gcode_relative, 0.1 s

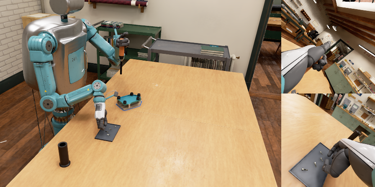R 440 -302 28, 20 2 -98, 12 -99 0, 4, tips 17 33 107, 18 61 108, 6 44 74. L 432 -121 441, -27 -96 12, -96 26 -5, 0, tips 66 -94 79, 22 -36 64, 5 -34 61. Base. Camera 862 -1297 783, -21 87 -45, 97 25 4

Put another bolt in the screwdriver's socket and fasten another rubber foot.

T1 G91 G1 X2.8 Y-0.2 Z-4.1
